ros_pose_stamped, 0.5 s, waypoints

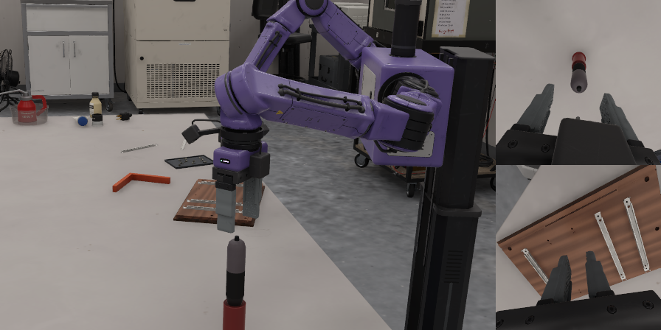R 468 -79 96, 0 0 -100, 36 93 0, 24. L 437 682 257, 0 1 -100, 49 87 0, 69. Base. Camera 416 1725 667, 1 -96 -29, -100 -2 4
right_pose: {position: {x: 0.4679, y: -0.0792, z: 0.0965}, orientation: {x: -0.183, y: -0.983, z: 0.000, w: 0.001}}
right_gripper: {position: 0.0241}
left_pose: {position: {x: 0.4365, y: 0.6819, z: 0.2567}, orientation: {x: -0.252, y: -0.968, z: -0.003, w: 0.001}}
left_gripper: {position: 0.0694}
base: {forward: 0.0000, left: 0.0000, turn_left: 0.000}

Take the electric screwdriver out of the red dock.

right_pose: {position: {x: 0.4678, y: -0.0793, z: 0.0965}, orientation: {x: -0.182, y: -0.983, z: 0.000, w: 0.001}}
left_pose: {position: {x: 0.4392, y: 0.6817, z: 0.1568}, orientation: {x: -0.252, y: -0.968, z: -0.003, w: 0.000}}
left_gripper: {position: 0.0527}
